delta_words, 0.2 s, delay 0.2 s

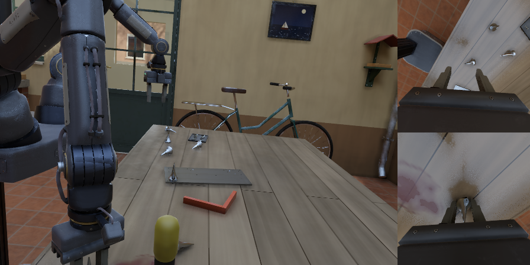R -161 401 457, 0 100 0, -70 0 -72, 32. L -171 177 1299, -1 100 0, 88 1 47, 56. Base. Camera 415, 2 23 97, 100 -9 0

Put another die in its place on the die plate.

R up 26 tipaway 0 close 10 L right 0
